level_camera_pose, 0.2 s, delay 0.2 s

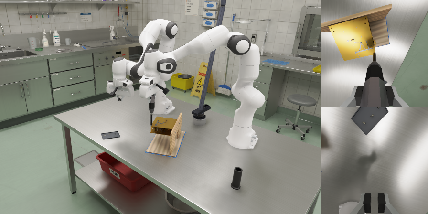R -260 658 1691, 0 100 0, -92 0 39, 10. L -37 550 1429, 0 100 0, -47 0 -88, 33. Camera 858, 1 39 92, 100 -3 0
R435664673500600500408500539010 L491637607500600500453500412033

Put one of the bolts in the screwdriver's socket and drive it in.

L491639607501600500453501412000
